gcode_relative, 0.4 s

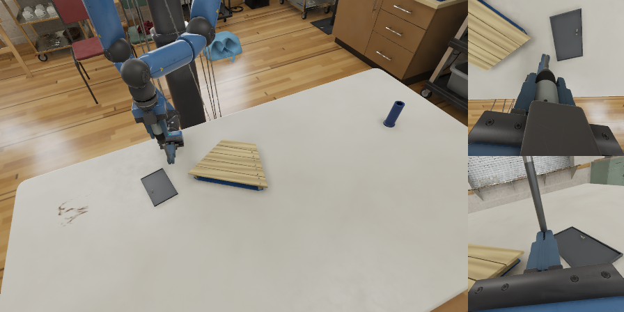R 411 -183 76, 96 -26 -9, -26 -97 0, 1. L 424 -187 235, -1 0 -100, -22 -98 0, 33. Base. Camera 1102 -160 832, -61 20 -76, 38 92 -6

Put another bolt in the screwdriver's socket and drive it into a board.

T1 G91 G1 X0.0 Y0.0 Z0.0 A0.1 B0.2 C0.0 S16.2
T2 G91 G1 X0.0 Y0.0 Z0.0 A0.0 B0.0 C0.0 S0.0
